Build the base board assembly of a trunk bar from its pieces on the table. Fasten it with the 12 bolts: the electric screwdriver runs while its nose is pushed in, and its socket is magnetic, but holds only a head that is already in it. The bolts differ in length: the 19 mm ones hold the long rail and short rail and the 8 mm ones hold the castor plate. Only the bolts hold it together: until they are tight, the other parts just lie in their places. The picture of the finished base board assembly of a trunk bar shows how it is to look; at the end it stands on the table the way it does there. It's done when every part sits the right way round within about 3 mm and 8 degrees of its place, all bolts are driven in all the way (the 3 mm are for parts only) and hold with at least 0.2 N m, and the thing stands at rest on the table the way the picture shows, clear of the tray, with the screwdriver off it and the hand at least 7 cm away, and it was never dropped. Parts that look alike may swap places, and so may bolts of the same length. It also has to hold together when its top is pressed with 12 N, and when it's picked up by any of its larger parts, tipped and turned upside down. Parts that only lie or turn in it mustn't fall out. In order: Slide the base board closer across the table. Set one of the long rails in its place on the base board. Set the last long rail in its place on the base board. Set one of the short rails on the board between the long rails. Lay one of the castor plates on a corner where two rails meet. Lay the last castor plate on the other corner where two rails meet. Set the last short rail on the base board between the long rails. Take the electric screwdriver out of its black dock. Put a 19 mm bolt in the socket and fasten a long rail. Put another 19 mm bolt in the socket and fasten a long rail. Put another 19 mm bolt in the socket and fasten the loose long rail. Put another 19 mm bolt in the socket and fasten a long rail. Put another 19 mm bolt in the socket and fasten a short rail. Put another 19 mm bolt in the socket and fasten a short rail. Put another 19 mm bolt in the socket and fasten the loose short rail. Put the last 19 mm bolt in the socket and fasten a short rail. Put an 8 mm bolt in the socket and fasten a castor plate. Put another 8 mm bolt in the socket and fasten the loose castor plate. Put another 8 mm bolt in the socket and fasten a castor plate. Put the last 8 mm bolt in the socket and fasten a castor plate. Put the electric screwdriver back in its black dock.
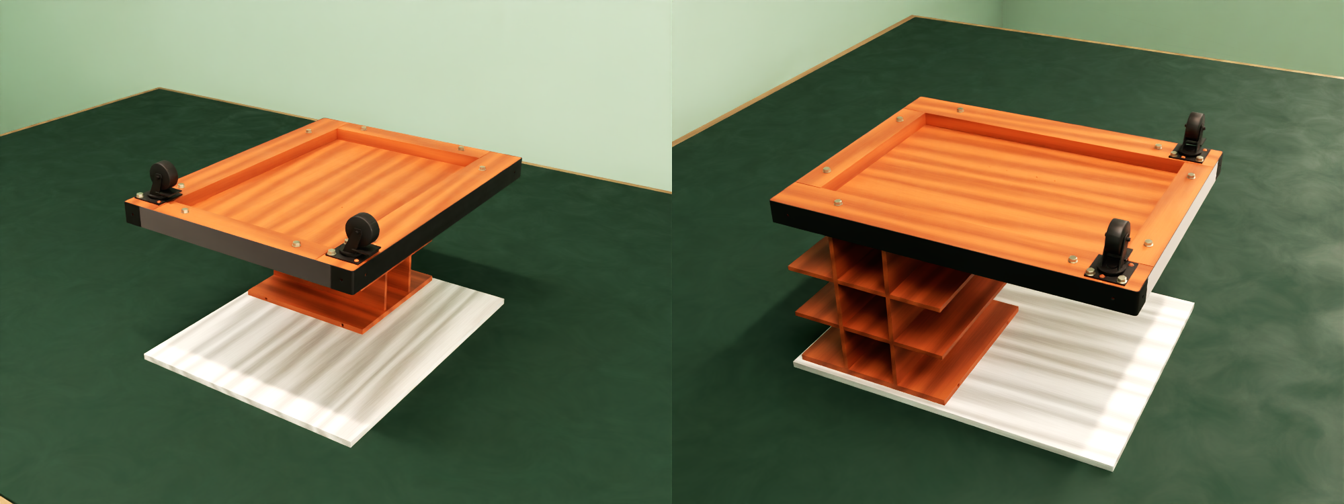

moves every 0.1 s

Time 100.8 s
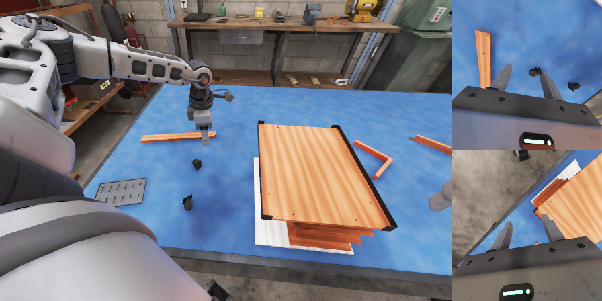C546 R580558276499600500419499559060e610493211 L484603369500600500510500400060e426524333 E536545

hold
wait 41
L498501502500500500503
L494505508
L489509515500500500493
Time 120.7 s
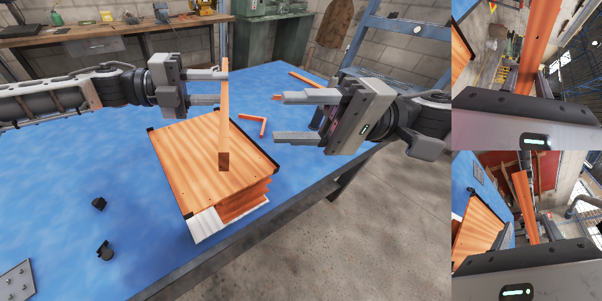C546 R521540308400500501500400500060e627531257 L503540333600500499500400500034e393534287 E500545

hold
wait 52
R500500500500500500497
R497499504500500500507
R492499510500500500496
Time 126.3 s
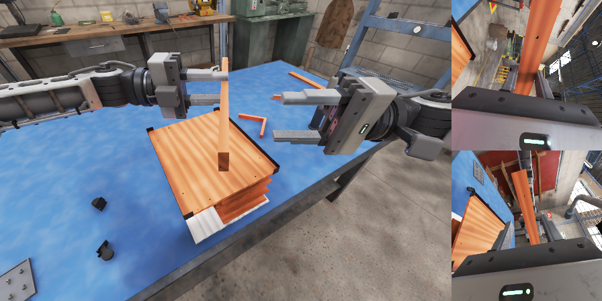C546 R520540309400500501500400500057e627531258 L503540333600500499500400500034e393534287 E500545

R486499518
R481499524500500500496
R479500527
R479500526
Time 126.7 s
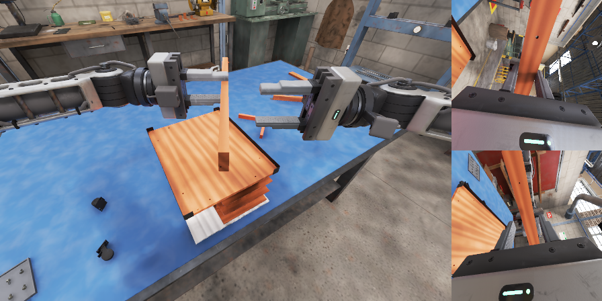C546 R513540318400500501500400500049e621532269 L503540333600500499500400500034e393534287 E500545

R481500521
R484500513
R486501506
R487500502500501500503
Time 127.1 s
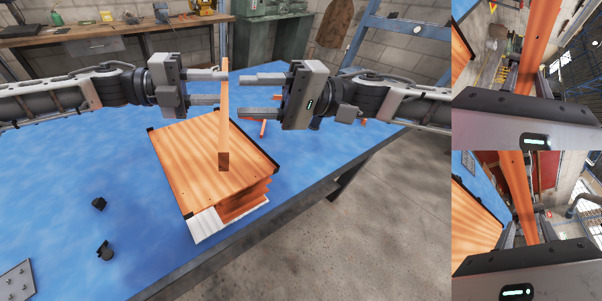C546 R507540324400500501500400500049e616532278 L503540333600500499500400500034e393534287 E500545

R488500501
R489500500500500500496e494497507
R492500500 Le500504500
Re498498502
